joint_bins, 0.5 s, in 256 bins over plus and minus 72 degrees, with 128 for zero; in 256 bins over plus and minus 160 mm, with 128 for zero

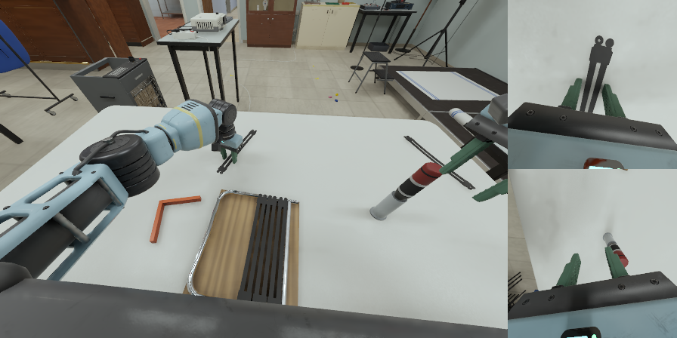R joints 153 69 -101 121 -69 102 -57, 398 -329 287, 0 0 -100, 94 35 0, 46. L joints 106 8 -84 37 79 -82 7, 674 146 12, 0 0 -100, 38 92 0, 38. Torso joints 373. Base. Head 5 50. Camera 203 6 511, 65 6 -76, 8 -100 0

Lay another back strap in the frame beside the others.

128 128 128 128 128 128 128 107 128 129 128 129 128 128 129 54 128 128 128 128 128 128
